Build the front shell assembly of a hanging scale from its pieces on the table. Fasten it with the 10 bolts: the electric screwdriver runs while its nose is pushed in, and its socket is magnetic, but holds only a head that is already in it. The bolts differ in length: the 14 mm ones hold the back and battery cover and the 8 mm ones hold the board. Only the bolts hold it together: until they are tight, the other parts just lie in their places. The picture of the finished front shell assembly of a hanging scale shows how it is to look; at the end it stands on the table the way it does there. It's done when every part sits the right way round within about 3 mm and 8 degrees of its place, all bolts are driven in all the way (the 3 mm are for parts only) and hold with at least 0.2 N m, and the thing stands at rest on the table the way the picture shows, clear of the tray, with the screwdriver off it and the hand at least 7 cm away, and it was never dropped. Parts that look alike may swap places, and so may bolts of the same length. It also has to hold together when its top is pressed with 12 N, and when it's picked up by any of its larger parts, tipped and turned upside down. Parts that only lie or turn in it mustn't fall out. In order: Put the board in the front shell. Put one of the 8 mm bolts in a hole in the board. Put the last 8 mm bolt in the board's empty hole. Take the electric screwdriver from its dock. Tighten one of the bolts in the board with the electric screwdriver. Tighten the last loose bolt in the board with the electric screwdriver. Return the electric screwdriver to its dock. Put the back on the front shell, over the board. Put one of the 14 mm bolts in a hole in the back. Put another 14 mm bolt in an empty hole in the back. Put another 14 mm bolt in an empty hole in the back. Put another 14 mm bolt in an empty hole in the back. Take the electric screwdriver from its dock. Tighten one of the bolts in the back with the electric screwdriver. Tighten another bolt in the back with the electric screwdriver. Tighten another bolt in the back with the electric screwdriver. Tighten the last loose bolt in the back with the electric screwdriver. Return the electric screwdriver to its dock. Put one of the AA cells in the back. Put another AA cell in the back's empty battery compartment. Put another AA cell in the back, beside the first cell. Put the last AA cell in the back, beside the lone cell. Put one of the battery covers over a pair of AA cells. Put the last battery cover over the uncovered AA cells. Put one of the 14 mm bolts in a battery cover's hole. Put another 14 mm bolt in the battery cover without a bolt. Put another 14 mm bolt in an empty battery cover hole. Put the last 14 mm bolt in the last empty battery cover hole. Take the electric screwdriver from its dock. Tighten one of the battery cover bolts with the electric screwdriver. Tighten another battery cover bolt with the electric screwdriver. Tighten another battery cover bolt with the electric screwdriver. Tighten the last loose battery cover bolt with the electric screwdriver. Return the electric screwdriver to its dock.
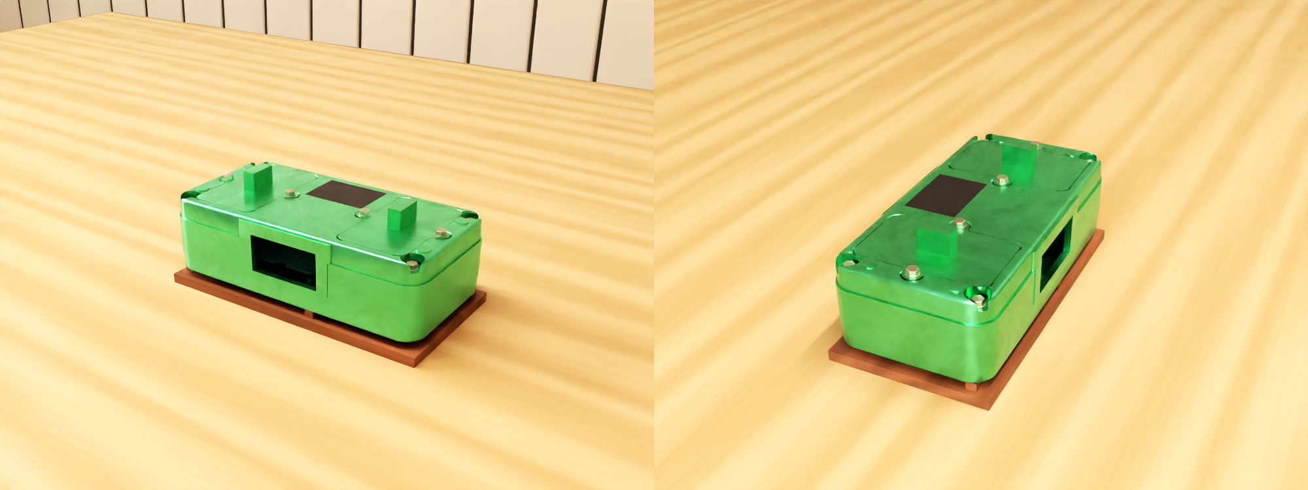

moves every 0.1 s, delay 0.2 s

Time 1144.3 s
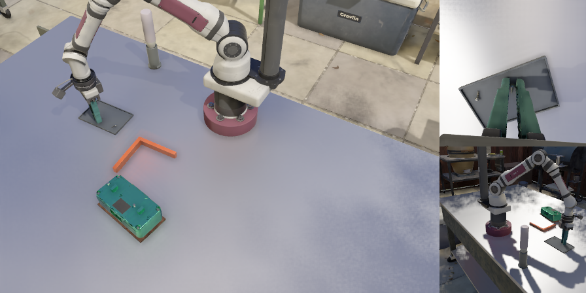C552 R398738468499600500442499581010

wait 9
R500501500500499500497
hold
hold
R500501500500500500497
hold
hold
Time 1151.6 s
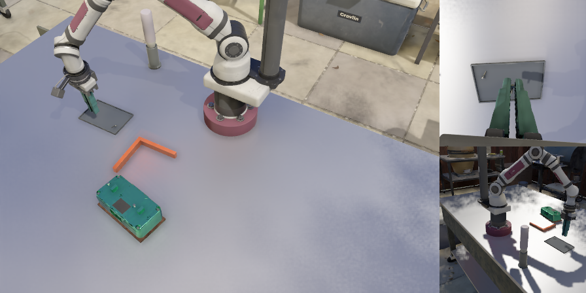C552 R400724465500599513413494548006

R505491488506472494500
R505492488506472494500
R505493487506473494500
R506494486505473493500
R506495486505472492500
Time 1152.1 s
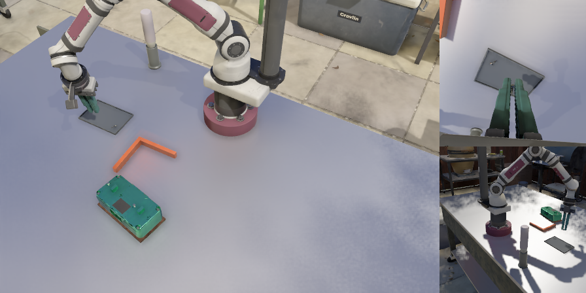C552 R402719459499597526400500497006

R506495486505472492500
R506496485505473493500
R507497485505473493500
R507497485505473492500
R507497485504473491500
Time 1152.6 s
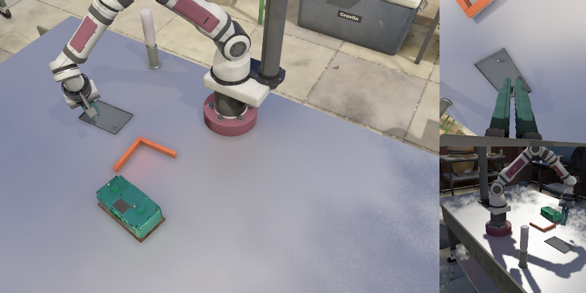C552 R405716451496594535416516448006

R506498484504473492500
R506498484505472492500
R506498484505472492500
R506497485505473492500
R506497485506473492500
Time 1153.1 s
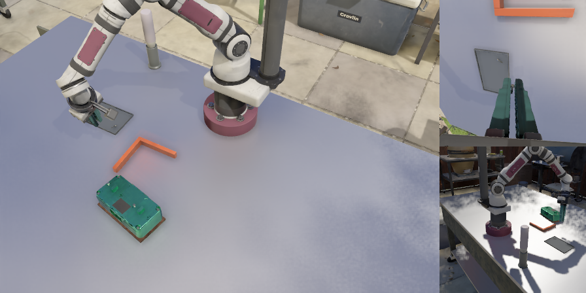C552 R409715442490591540457533416006

R506498484506473492500
R507498484506473493500
R507498484506472493500
R506498484506472493500
R506498484507473494500
